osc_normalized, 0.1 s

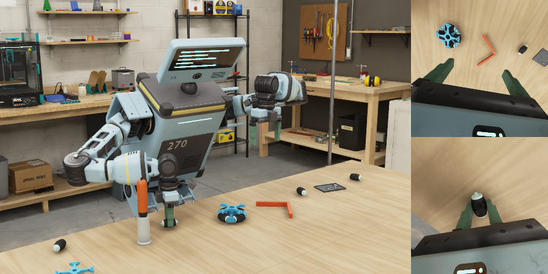R 400 -283 23, 0 0 -100, 94 -35 0, 31. L 489 96 280, 0 0 -100, 0 100 0, 110. Base. Camera 1825 -1174 707, -78 58 -22, 60 80 -1

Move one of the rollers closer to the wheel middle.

[0.000, 0.000, 0.000, 0.000, 0.000, 0.000, 1.00, 0.000, 0.000, 0.000, 0.000, 0.000, 0.000, -1.00, 0.000, 0.000, 0.000]
